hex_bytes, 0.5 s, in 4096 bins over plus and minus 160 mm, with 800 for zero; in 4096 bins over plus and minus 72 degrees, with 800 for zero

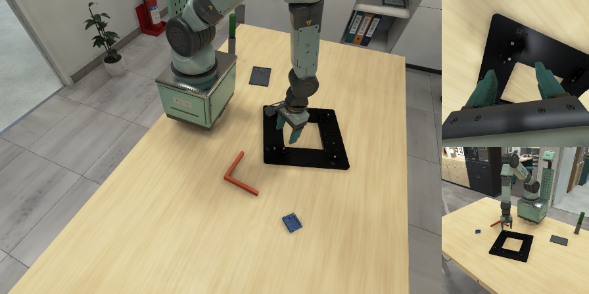R 228 643 560, 0 100 0, -45 0 90, 66. Camera 743, -1 79 61, 100 1 0

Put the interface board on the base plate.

A013DA8147FF7FFB524BF
